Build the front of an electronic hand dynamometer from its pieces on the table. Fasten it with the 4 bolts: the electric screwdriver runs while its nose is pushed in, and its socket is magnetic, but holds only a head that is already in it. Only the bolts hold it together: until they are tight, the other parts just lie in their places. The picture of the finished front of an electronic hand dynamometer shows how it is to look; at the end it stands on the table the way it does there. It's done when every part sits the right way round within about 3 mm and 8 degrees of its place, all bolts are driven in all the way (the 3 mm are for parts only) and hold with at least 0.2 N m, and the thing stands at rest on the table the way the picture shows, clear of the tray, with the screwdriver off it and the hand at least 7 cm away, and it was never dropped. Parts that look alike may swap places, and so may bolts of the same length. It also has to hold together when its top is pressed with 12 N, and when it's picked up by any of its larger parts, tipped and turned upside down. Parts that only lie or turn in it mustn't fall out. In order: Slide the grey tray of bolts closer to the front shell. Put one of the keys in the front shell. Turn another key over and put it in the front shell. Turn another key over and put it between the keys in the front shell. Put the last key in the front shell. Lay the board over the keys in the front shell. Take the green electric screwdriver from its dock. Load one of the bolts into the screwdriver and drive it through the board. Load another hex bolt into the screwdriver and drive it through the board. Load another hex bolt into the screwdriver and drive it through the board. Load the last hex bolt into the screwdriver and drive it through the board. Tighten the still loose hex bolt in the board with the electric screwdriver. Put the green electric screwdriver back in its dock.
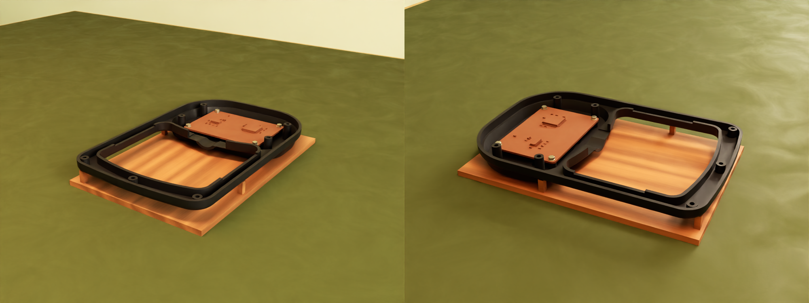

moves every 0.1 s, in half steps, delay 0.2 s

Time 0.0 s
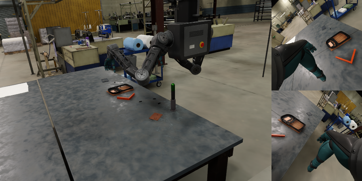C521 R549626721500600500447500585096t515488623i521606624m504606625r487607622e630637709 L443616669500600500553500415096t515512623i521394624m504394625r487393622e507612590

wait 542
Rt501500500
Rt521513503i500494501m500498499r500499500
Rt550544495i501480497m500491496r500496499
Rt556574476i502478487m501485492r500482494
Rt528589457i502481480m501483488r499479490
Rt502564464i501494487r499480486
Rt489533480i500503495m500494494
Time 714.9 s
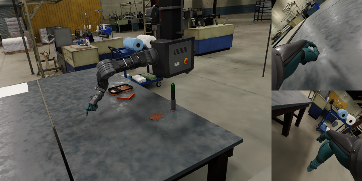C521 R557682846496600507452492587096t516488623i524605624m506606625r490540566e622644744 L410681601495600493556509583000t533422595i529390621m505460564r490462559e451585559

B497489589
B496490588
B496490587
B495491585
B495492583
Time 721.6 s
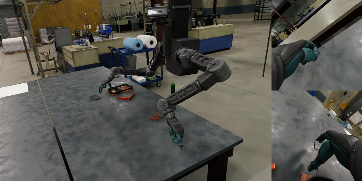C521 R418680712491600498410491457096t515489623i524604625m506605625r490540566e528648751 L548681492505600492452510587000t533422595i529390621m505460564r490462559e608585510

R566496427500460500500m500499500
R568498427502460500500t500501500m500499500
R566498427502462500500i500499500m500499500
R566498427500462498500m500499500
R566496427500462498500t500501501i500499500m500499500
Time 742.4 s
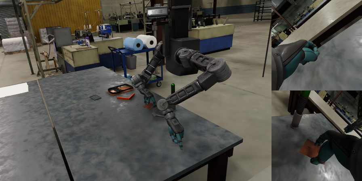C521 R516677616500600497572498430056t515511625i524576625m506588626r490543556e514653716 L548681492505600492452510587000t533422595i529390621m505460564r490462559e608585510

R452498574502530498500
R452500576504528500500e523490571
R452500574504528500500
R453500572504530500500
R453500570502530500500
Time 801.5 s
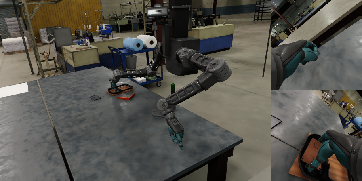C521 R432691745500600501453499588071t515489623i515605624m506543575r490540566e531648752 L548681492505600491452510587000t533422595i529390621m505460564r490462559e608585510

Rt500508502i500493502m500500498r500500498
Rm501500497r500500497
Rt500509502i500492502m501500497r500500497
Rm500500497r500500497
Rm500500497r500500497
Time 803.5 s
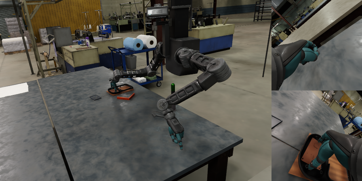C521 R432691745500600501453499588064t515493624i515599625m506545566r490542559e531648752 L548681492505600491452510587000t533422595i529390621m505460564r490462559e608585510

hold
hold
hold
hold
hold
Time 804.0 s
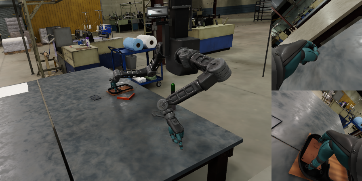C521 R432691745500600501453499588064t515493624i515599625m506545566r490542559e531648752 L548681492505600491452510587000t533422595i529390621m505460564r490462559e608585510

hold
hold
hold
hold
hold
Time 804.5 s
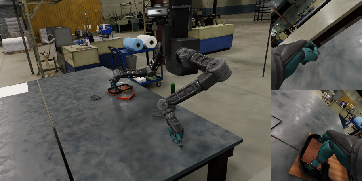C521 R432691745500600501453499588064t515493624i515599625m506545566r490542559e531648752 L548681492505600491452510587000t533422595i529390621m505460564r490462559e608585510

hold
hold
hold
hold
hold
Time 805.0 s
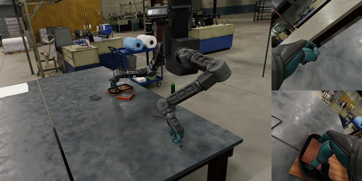C521 R432691745500600501453499588064t515493624i515599625m506545566r490542559e531648752 L548681492505600491452510587000t533422595i529390621m505460564r490462559e608585510

hold
hold
hold
hold
hold
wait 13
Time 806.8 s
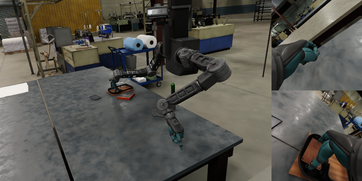C521 R432691745500600501453499588064t515493624i515599625m506545566r490542559e531648752 L548681492505600491452510587000t533422595i529390621m505460564r490462559e608585510

hold
hold
hold
R500502500500498500500
hold
R502502502500496500500
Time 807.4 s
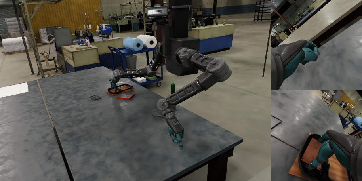C521 R432691745500600501453499588064t515493624i515600625m506545566r490542559e531648752 L548681492505600491452510587000t533422595i529390621m505460564r490462559e608585510

R502502502500494500500
R502502502500494500500
R502502502500494500500
R504502502500494500500e505492512
R502502500500494500500
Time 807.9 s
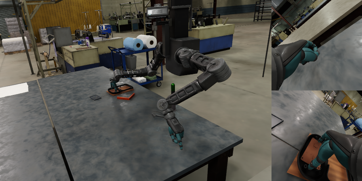C521 R432691746500600501450499586065t515493624i515600625m506545566r490542559e532648753 L547681492505600492452510587000t533422595i529390621m505460564r490462559e608585510

R502502500
R502502500500498500500
hold
hold
hold
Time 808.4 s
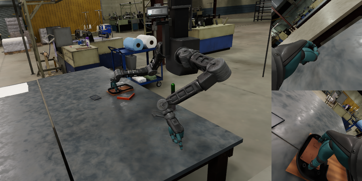C521 R432691746500600501446500584064t515493624i515600625m506545566r490542559e532647755 L548681492505600491452510587000t533422595i529390621m505460564r490462559e608585510

hold
hold
hold
hold
hold
hold
hold
hold
hold
hold
hold
Rt500508501
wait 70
Ri500492501
hold
hold
hold
Ri501491502
hold
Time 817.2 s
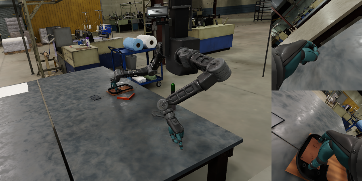C521 R432691746500600501446499584064t515493624i514600625m506545566r490542559e533647755 L548681492505600491452510587000t533422595i529390621m505460564r490462559e608585510

hold
hold
hold
hold
hold
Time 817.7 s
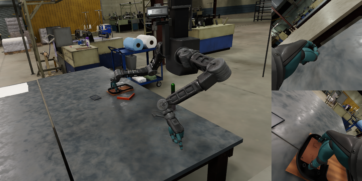C521 R432691746500600501446500584064t515493624i515600625m506545566r490542559e533647755 L548681492505600491452510587000t533422595i529390621m505460564r490462559e608585510

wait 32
Rt500509502
hold
hold
hold
hold
hold
hold
hold
hold
hold
hold
hold
hold
hold
hold
hold
hold
hold
hold
hold
hold
hold
hold
hold
hold
hold
hold
hold
Rt500508501
hold
hold
hold
Rt500509502i500490502
Rt500512502i500488502m500500499r500501498
Ri500487502m500500498
R500500500m500500498r500501498
Rm500500498r500501498
Rt500513502
hold
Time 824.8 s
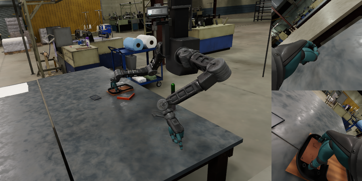C521 R432691746500600501446500584064t515493624i515599625m506545564r490543557e533647755 L548681492505600491452510587000t533422595i529390621m505460564r490462559e608585510

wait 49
R502500500
hold
R502502500
R502502502
hold
hold
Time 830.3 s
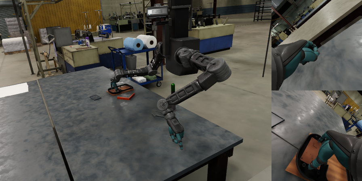C521 R433691746500600501446499584064t515493624i515599625m506545563r490543556e533647755 L548681492505600491452510587000t533422595i529390621m505460564r490462559e608585510

R502502500
hold
R502502498
hold
hold
hold
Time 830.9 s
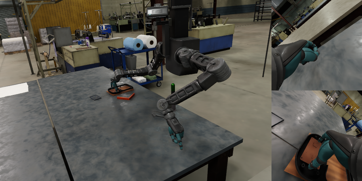C521 R433691746500600501446500584064t515494624i515600625m506545563r490543556e533647756 L547681492505600491452510587000t533422595i529390621m505460564r490462559e608585510

hold
hold
hold
hold
hold
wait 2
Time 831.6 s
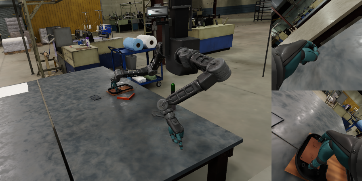C521 R433691746500600500446500584064t515494624i515600625m506545563r490543556e533647756 L547681492505600491452510587000t533422595i529390621m505460564r490462559e608585510

hold
hold
hold
hold
hold
hold
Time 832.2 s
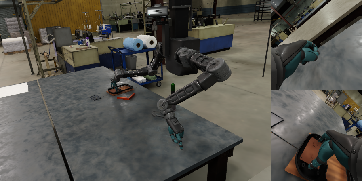C521 R433691746500600500446500584063t515494624i515600625m506545563r490543556e533647756 L547681492505600491452510587000t533422595i529390621m505460564r490462559e608585510

hold
hold
hold
hold
hold
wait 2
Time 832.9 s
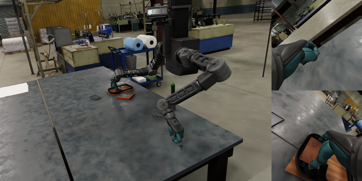C521 R433691746500600501446500584064t515494624i515600625m506545563r490543556e533647756 L548681492505600491452510587000t533422595i529390621m505460564r490462559e608585510

hold
hold
hold
Ri500488502
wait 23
Ri501488502
hold
hold
hold
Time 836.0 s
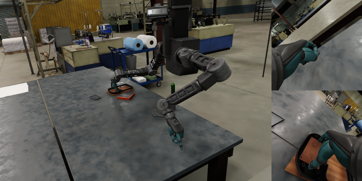C521 R433691746500600501446500584064t515494624i515599625m506545563r490543556e533647756 L548681492505600491452510587000t533422595i529390621m505460564r490462559e608585510

hold
hold
hold
Ri500488502
hold
hold
hold
hold
hold
hold
hold
hold
hold
hold
hold
hold
hold
hold
hold
hold
hold
hold
hold
Rt501512502
hold
hold
hold
hold
hold
hold
hold
hold
hold
hold
hold
hold
hold
hold
hold
Rt501513502
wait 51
Rt501511502i500490502
Rt500504501i500496501
R502500500t500499500i500501500
R502498500t500497500i500502500
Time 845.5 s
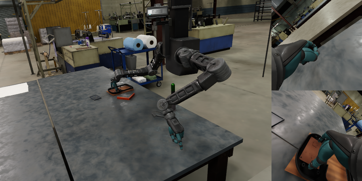C521 R433691746500600501446500584064t515494624i515600625m506545563r490543556e533647756 L548681492505600491452510587000t533422595i529390621m505460564r490462559e608585510

R502498500t500499500m500500501
R500498500r500499501
Rt500499500i500502500
Rm500500501
Rm500499503r500499503
Ri500499500m500499505r500499504
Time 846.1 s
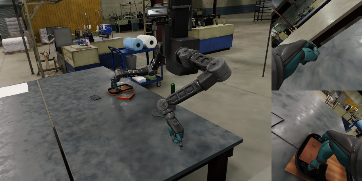C521 R433691746500600501446499584069t515490624i515604624m506545564r490542557e533647756 L548681492505600491452510587000t533422595i529390621m505460564r490462559e608585510

Rt500499500i500502500m500499505r500499505
Rm500500505r500499505
Rt500498500i500504499m500500504r500499504
Rm500500503r500499503
Rm500500502r500500502
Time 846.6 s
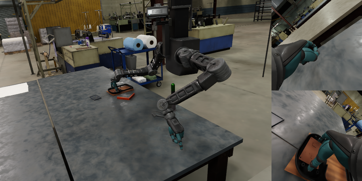C521 R433691746500600501446499584070t515489623i515604624m506543571r490541563e533647756 L548681492505600491452510587000t533422595i529390621m505460564r490462559e608585510

hold
Rm500500501
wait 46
R500498500
hold
R500496500
R498492500
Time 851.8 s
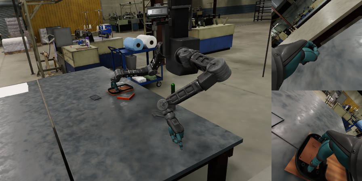C521 R433691746500600501446499584072t515487623i515606624m506543574r490540566e533647756 L548681492505600491452510587000t533422595i529390621m505460564r490462559e608585510

R498488500
R500484500
R502480500
R502476500
R500476502
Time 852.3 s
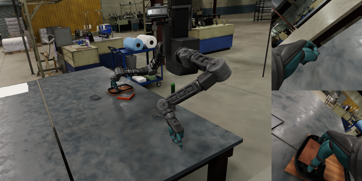C521 R433688746500600501446499584072t515487623i515606624m506543574r490540566e533646756 L548681492505600491452510587000t533422595i529390621m505460564r490462559e608585510

R498480502
R498488500
R500496500
hold
hold
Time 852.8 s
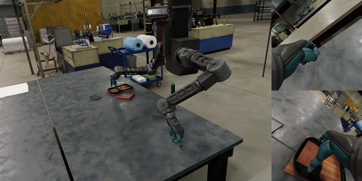C521 R433683746500600501446499584072t515487623i515606624m506543574r490540566e532645757 L548681492505600491452510587000t533422595i529390621m505460564r490462559e608585510

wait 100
Rt501505502i501500500
Rt508531505i505502500m500499498r500499500
Rt514559497i507504499m500498495r500499497
Rt514573478i509504498m499499494r500498496
Rt509554474i508503498m499498493r500499495
Rt504530478i506503498r500499496
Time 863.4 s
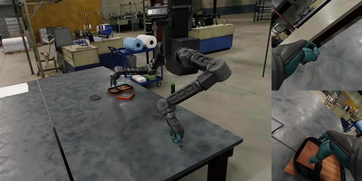C521 R433683746500600501446499584042t523518628i520608623m506542572r490540565e532645757 L548681492505600491452510587000t533422595i529390621m505460564r490462559e608585510

Rt502512488i503500499m500499496r500499497
Rt501506494
Rt500504496m500500499
Rt500503496
hold
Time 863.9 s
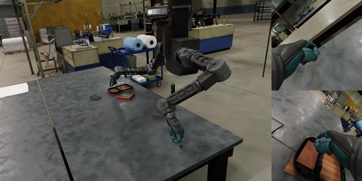C521 R433683746500600501446499584000t533575598i528610621m505541564r490538559e532645757 L548681492505600491452510587000t533422595i529390621m505460564r490462559e608585510

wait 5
R500500498
R503502482500502506500
R504506462499502512500
R507510444497500516500
R507510438497500518500
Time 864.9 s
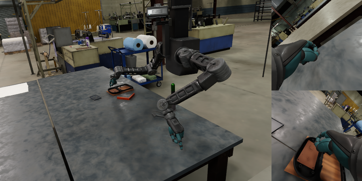C521 R433683745498600501447499585000t533578595i529610621m505540564r490538559e532646756 L547681492505600491452510587000t533422595i529390621m505460564r490462559e608585510

R507512442497502518500e515518485
R504514448497502518500
R502514464497500512500
R501518480
R500520492500500502500
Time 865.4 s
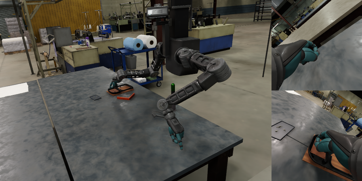C521 R434686731483599499448492585000t533578595i529610621m505540564r490538559e536651752 L548681492505600491452510587000t533422595i529390621m505460564r490462559e608585510

R500520498
R500518498
R500516498
R500510500
R500508502
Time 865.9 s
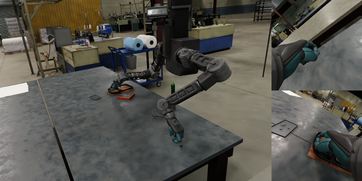C521 R434690728480598498448491585000t533578595i529610621m505540564r490538559e538652750 L548681492505600491452510587000t533422595i529390621m505460564r490462559e608585510

hold
R502504502
hold
R504502502
R504500502
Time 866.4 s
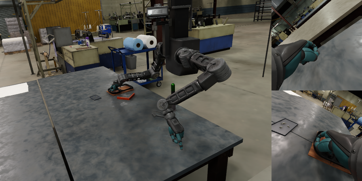C521 R434693728481598498448491585000t533578595i529610621m505540564r490538559e538653750 L548681492505600491452510587000t533422595i529390621m505460564r490462559e608585510

R504500502
hold
hold
hold
hold
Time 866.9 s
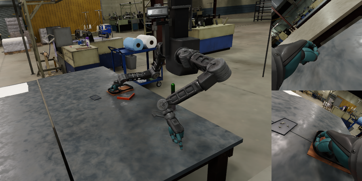C521 R435693728480598498448491585000t533578595i529610621m505540564r490538559e539652750 L548681492505600491452510587000t533422595i529390621m505460564r490462559e608585510

hold
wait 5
Ri500500501
hold
hold
hold
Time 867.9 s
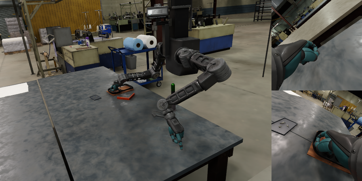C521 R435693728480598498448491585000t533578595i529610621m505540564r490538559e539653750 L548681492505600491452510587000t533422595i529390621m505460564r490462559e608585510

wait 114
R502500500
hold
R504502502
R504502502
R504500500
hold
Ri500500499
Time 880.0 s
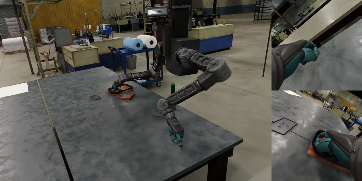C521 R435693729480598498448491585000t533578595i529610622m505540564r490538559e539652750 L548681492505600491452510587000t533422595i529390621m505460564r490462559e608585510

hold
hold
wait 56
R500498500
R498492500
R496482500
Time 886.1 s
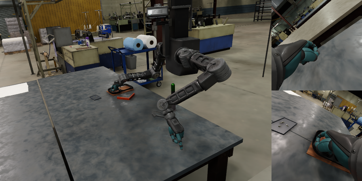C521 R436693728481598498448491585000t533578595i529610621m505540564r490538559e539653751 L548681492505600491452510587000t533422595i529390621m505460564r490462559e608585510

R498472500
R500460500
R502448498e487488511
R502442498
R500450500
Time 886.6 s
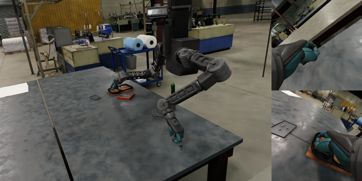C521 R435687728480598498448491585000t533578595i529610621m505540564r490538559e538652751 L548681492505600491452510587000t533422595i529390621m505460564r490462559e608585510

R500468500
R500486500
hold
hold
R500500500
